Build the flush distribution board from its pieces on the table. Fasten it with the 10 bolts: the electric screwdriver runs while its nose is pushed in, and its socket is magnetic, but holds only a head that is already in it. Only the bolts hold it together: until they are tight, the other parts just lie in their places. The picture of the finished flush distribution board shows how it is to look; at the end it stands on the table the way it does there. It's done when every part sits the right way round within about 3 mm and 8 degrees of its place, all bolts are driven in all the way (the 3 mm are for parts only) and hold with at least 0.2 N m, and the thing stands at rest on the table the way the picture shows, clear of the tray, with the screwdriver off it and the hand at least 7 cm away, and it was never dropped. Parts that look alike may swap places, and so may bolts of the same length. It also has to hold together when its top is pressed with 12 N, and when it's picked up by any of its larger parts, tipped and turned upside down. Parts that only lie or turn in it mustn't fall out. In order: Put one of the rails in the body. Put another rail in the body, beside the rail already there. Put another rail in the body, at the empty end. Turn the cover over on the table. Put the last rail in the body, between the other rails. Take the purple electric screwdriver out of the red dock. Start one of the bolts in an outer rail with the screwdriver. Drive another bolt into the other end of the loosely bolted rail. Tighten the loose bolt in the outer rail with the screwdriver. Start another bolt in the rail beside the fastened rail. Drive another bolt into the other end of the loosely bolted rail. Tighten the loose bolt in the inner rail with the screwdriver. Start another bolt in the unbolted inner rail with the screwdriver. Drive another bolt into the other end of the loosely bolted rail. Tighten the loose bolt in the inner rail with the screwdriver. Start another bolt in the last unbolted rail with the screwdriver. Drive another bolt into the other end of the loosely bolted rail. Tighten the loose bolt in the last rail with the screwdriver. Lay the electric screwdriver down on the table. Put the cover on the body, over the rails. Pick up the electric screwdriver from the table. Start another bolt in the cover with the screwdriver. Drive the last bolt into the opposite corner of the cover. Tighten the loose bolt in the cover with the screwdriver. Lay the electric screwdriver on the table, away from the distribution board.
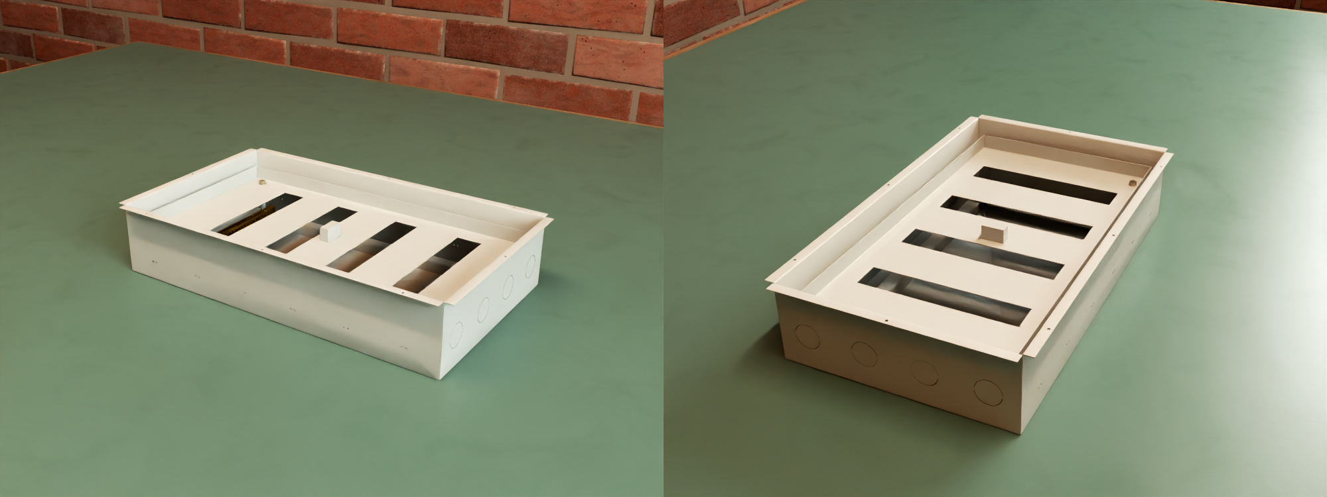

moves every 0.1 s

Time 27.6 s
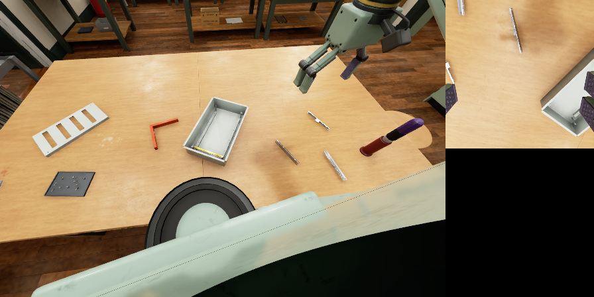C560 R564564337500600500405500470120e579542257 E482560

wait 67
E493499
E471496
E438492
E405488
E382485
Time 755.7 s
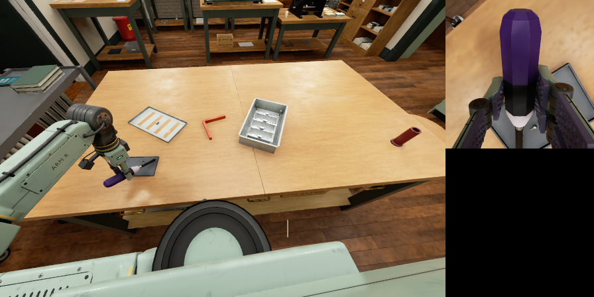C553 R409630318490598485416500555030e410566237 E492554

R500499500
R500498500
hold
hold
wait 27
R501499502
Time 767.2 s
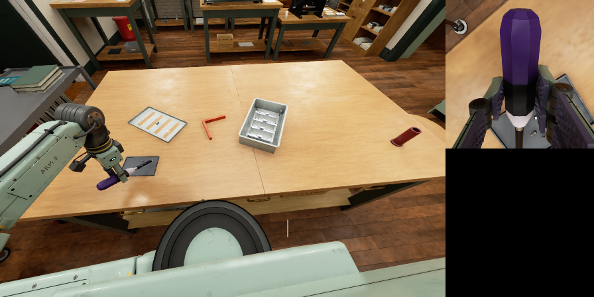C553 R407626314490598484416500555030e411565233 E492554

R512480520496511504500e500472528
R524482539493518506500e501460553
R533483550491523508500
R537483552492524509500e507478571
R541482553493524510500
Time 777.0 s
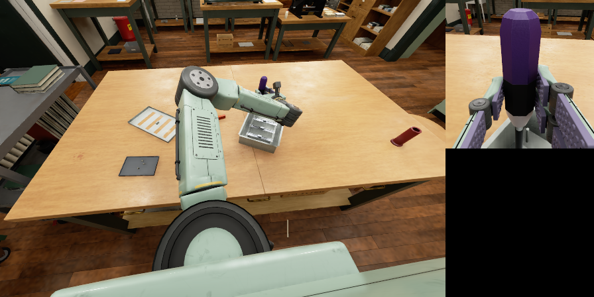C553 R549610420478521595597501523030e484559340 E492554

hold
R499501500
R499501499
R500501499
R501501499
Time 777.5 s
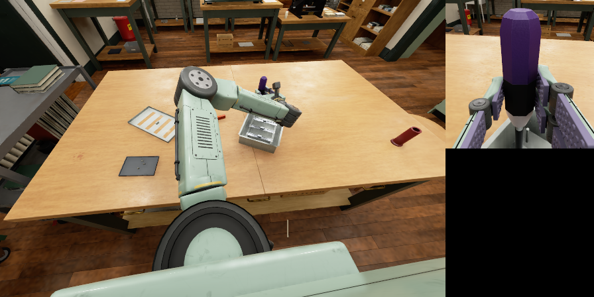C553 R549610419478521595597500523030e483559340 E492554

R502501499
R502502500
R502502501
R501502502
R501501502
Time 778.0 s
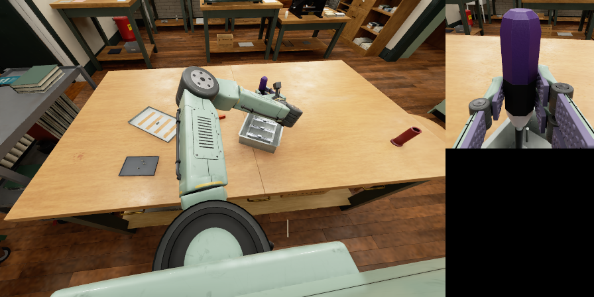C553 R550610420477521595597501523030e484559341 E492554

R500501502
R499501501
R498501500
R498501500
R499501499
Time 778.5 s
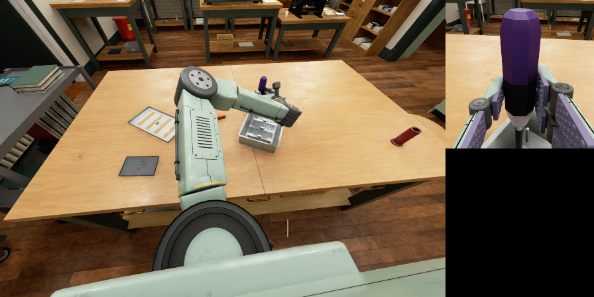C553 R549610420478521595597500523030e483559340 E492554

hold
R500501498
hold
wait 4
R500502500
R500503500
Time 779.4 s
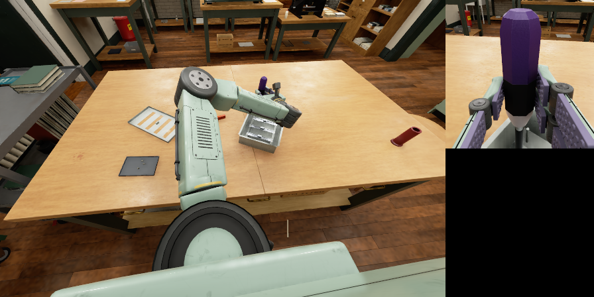C553 R549610419478520595597500523030e483559340 E492554

R500504500
R500506500
R500506500
R500506501
R500506501
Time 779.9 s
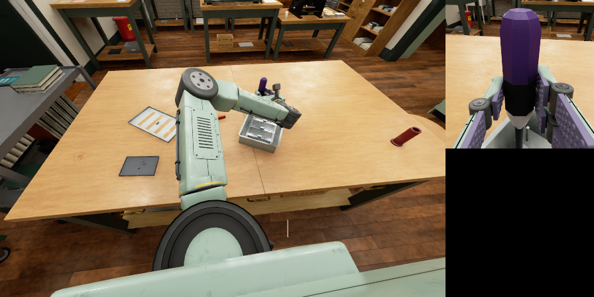C553 R549611419478520595597500523030e484560341 E492554

hold
hold
hold
hold
hold
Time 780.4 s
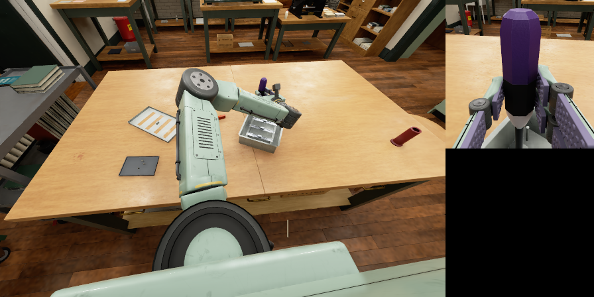C553 R549611420478520595597500523030e484560341 E492554

hold
hold
R500503500499499500500
R500501500
R500500500499498500500
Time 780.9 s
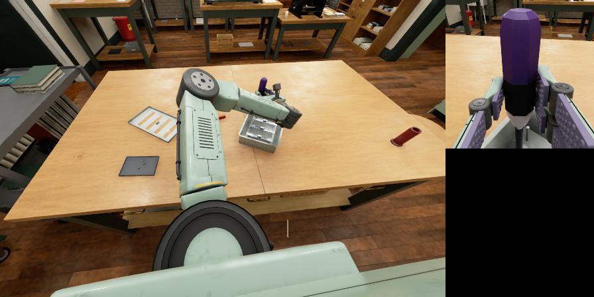C553 R549611419477520595597500524030e484560341 E492554

R500499500499497500500
R500499500499497500500
R500498501
R500496500
R500492500
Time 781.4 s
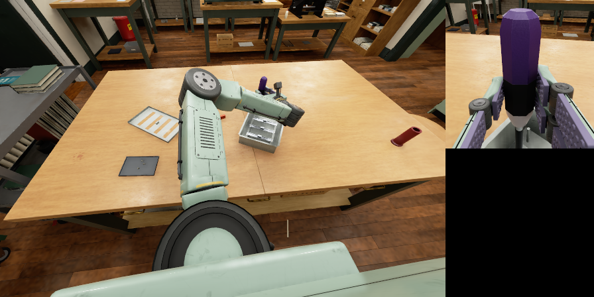C553 R549610419474521594596500527030e485560341 E492554

R501488500500501500500
R501485499500502500500
R500488499500503500500
R500490500500503500500
R500492501
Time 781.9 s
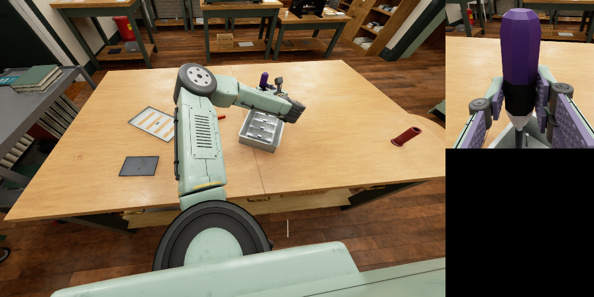C553 R549604419477522595597500523030e483557340 E492554

R500496500
R500499500501500500500
hold
hold
hold
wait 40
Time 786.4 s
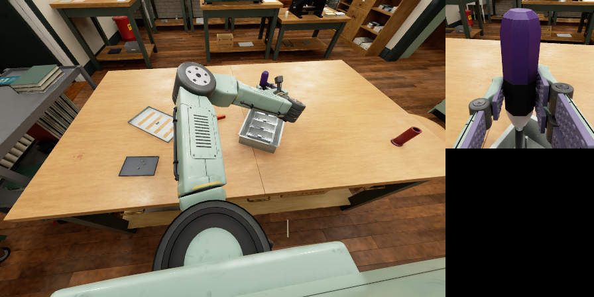C553 R550604419477521595597500523030e482556339 E492554

R500496500
R500487500
R499478500500499500500e499485496
R495470498499495499500
R487471495497489499500
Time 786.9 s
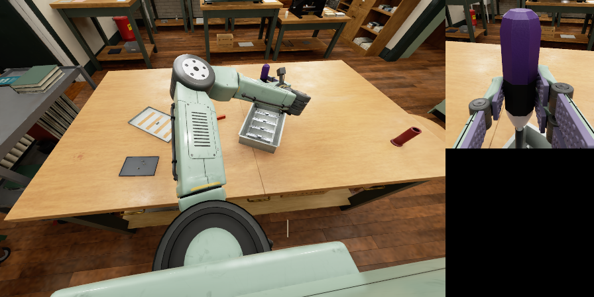C553 R548594419473523594596500528030e482552338 E492554

R474483489494479498500
R463496484493470497500
R456503480492465495500e513507504
R453504478493464494500e509504502
R450504476493464493500e507492498
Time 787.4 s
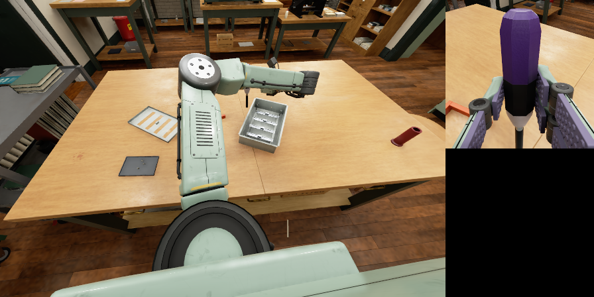C553 R527593410432538562567500574030e486551339 E492554

R449505474494464493500e507475493
R445505471495463492500e504467488
R445505468497463491500e497470487
R446505465498463490500e488477487
R447504463499463490500e482480487
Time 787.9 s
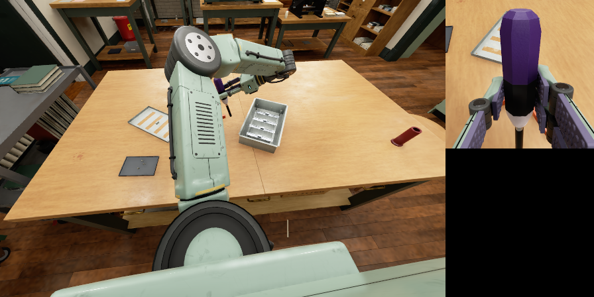C553 R499596393416554508509499600030e485538333 E492554

R448505460500463490500e474483486
R451506458501464490500e467487485
R455507456502464490500
R457507453503463491500e455493478
R461507451504463492500
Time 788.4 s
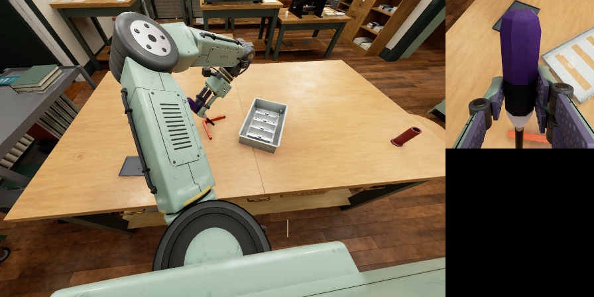C553 R475600370438569461446500584030e467532324 E492554

R463509448506463492500e447496466
R468510450507464493500
R471510452507463494500e448500456
R475510453508463495500e446507451
R480510455508464496500e445516447
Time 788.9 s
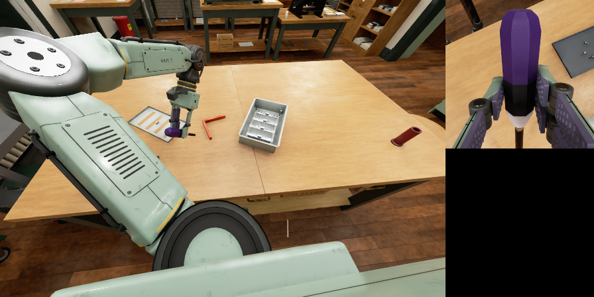C553 R460605345479581445406499535030e439531302 E492554

R483510457509464497500e447524442
R485510460509463498500e454525438
R487511463509463499500e462526435
R488510467509464501500e473519435
R490511471509464502500e479519436
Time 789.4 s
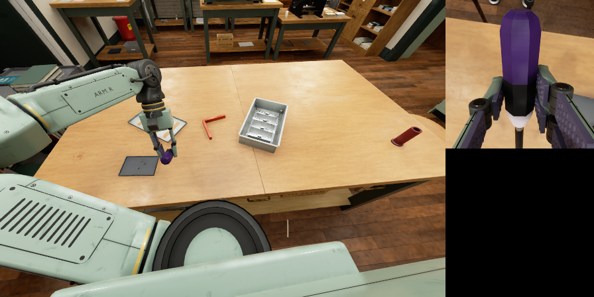C553 R453610326512590459405499470030e417542270 E492554

R491512476509464503500e486516440
R491512482508464504500e490520445
R490511487508464506500e496516451
R488511492507465507500
R486513496506467507500
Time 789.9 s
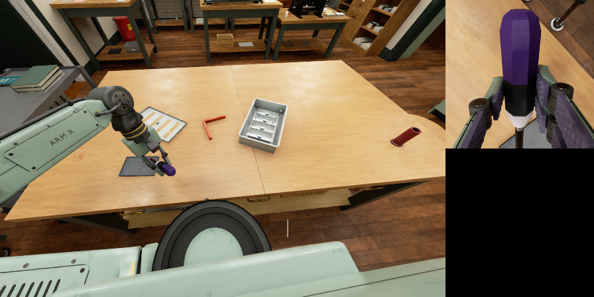C553 R448617318522596485443500418030e413550242 E492554

R487516499504473506500
R489519501502480505500e503498489
R494520501501490503500
R498517500
R500509500
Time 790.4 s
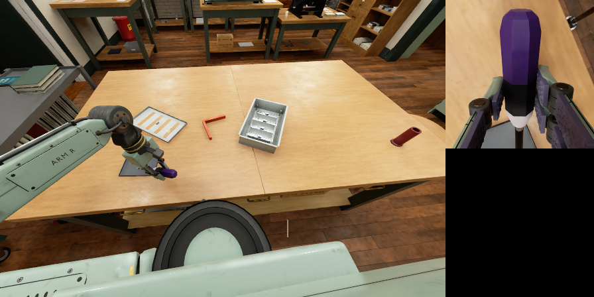C553 R444627318519598493464500407030e414551236 E492554

hold
hold
hold
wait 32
R498500500
R496501500
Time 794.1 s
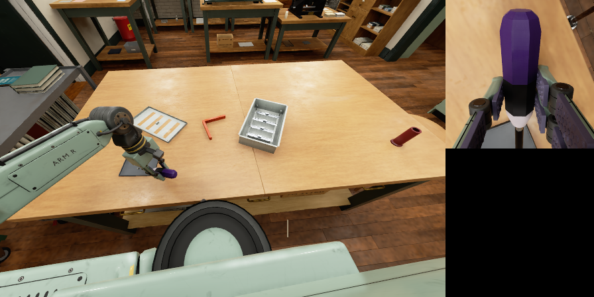C553 R443627319519598493463500407030e414551236 E492554

R494501500
R495501501
R495501502
R495502502e500499502
R496502501
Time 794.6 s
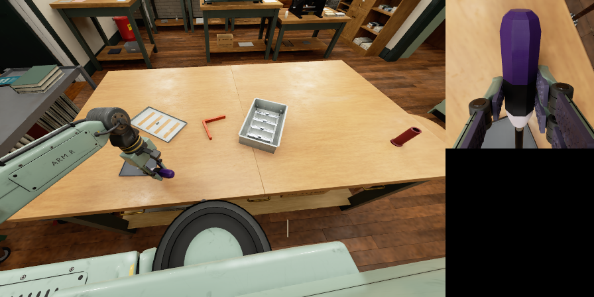C553 R441629319519598493463500407030e414552236 E492554

R497501501
R498501501
R498501501
R499502501
R499502500
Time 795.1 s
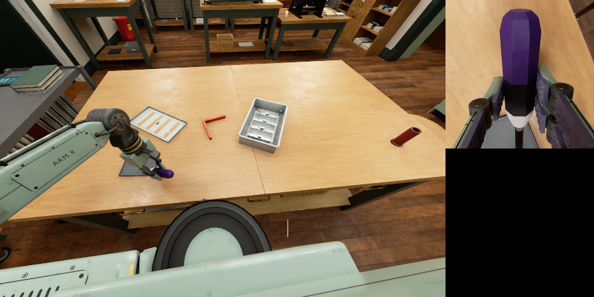C553 R440630320518598493464500407030e413552237 E492554

R500502500
R500499500
hold
hold
R500499500
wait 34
R499499500
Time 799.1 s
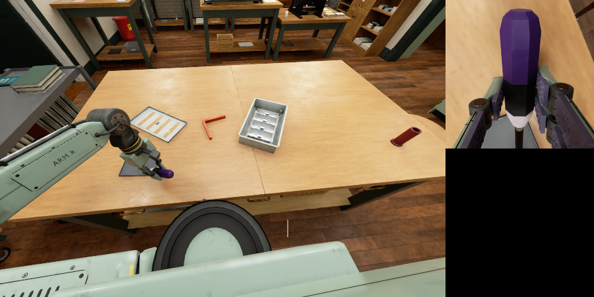C553 R440630320518598493464500407030e413552237 E492554

R497498501500500499500
R494498502
R493499502
R492499502
R489499502500502500500
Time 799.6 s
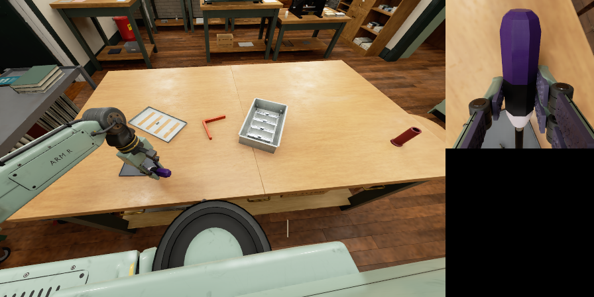C553 R437629321519598493463500407030e413553237 E492554

R486499501500504500500
R483500501500506501500
R481499501500506501500
R481499501500506500500
R481499502500506500500e499501504
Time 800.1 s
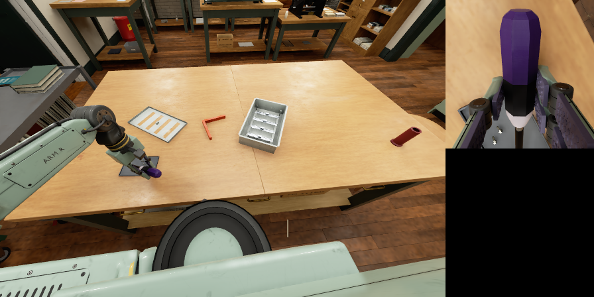C553 R428629321518598491455501411030e412556237 E492554

R481499502500506500500
R482499502500506501500
R484500502500505501500
R487499501500505500500
R489499497500508500500
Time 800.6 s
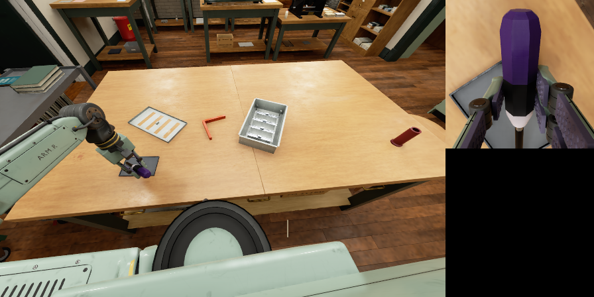C553 R419630322517598489446500416030e412557239 E492554

R490499492500511500500
R490498490500514500500e501498495
R489498490500515500500
R488499490500515501500
R488500491500515501500
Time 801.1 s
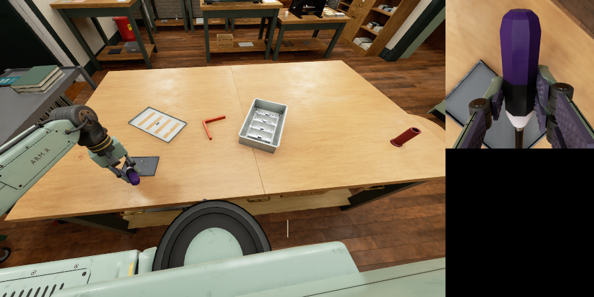C553 R414630317514598486427501432030e412558237 E492554

R487499492499515500500
R486499493499515500500
R485500493500516500500
R486500495500514500500e501499498
R488499498500511501500
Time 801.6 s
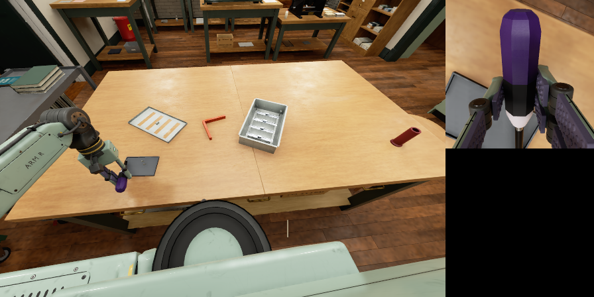C553 R406630314510598482411501455030e412559236 E492554

R492499502499507501500
R495499506
R498500507500500501500
R499500505
hold
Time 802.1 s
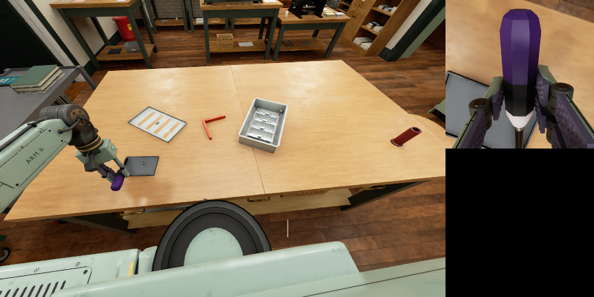C553 R404629316508598482407501462030e411559238 E492554

R499499500
hold
hold
R498499500
R497499501
R497499502500499501500
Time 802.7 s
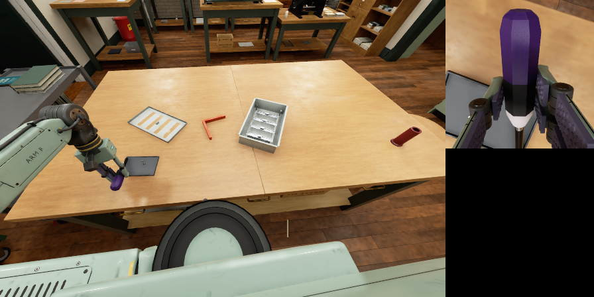C553 R404629316509598481407501463030e411559238 E492554

R497500503
R497500503
hold
R497500502
R497501503
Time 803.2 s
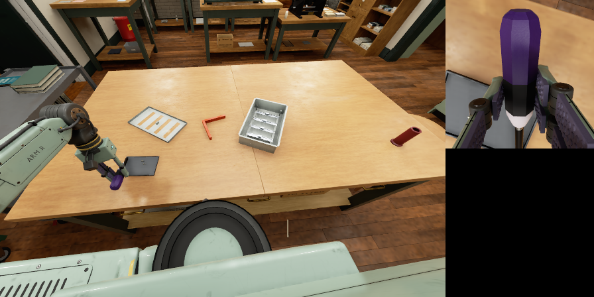C553 R403629316509598481407501464030e411559239 E492554

R496500503500499501500
R495500502500500502500
R495500502501500502500
R495500502501500502500
R496501501
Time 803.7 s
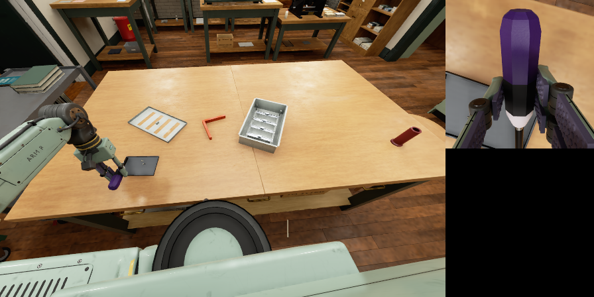C553 R402629317508598481406501467030e411560240 E492554

R496501501500500502500
R495501501500500502500
R495501502500500501500
R496501502500500501500
hold
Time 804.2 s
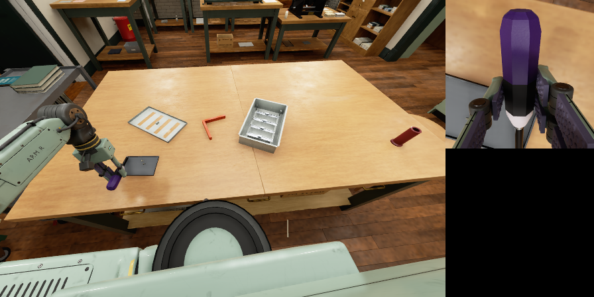C553 R401630317507598481404501471030e411560240 E492554

hold
hold
hold
hold
R501499501499495501500
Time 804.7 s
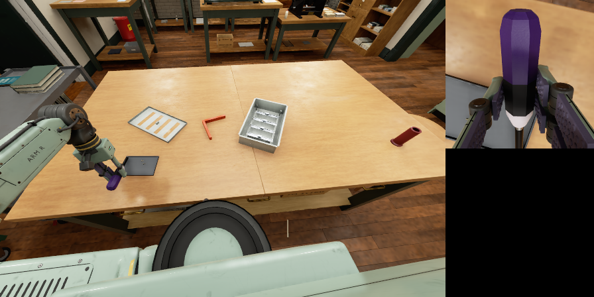C553 R401630317507598481405501470030e411560240 E492554

R506497500500490501500
R509495497500490501500e502493494
R509494490500494501500
R509492487
R510493486
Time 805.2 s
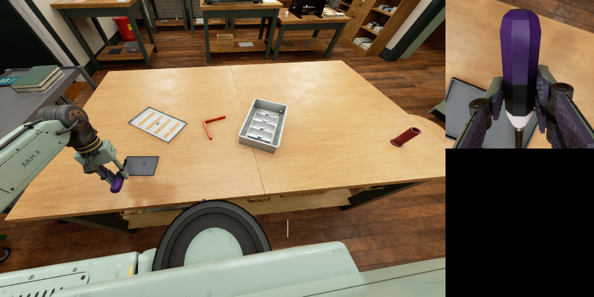C553 R406628313508598482408500461030e412558236 E492554

R507495490
R504497495
hold
hold
hold
hold
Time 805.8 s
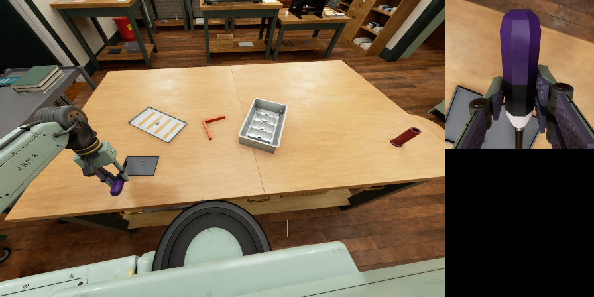C553 R407627311508598481408500461030e413558233 E492554

hold
hold
hold
hold
hold
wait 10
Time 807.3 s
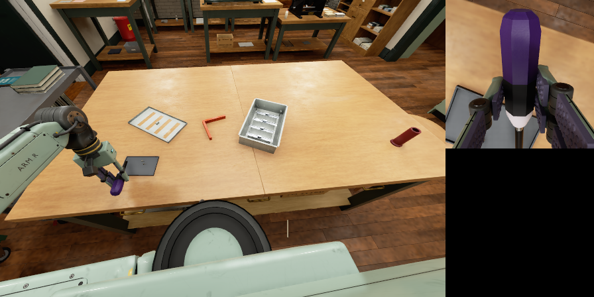C553 R407627311508598481408500461030e413558233 E492554

hold
hold
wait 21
R500498500
R501492499
R504485498499502500500e503490500
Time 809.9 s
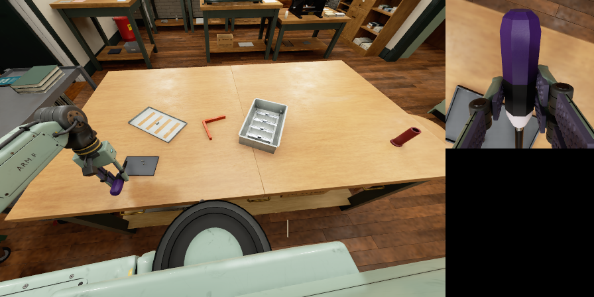C553 R408626311508598481408500461030e413557233 E492554

R512482504496510499500
R519484512494519498500
R524485520492525498500e496490538
R525486523490526498500
R526486526490526499500
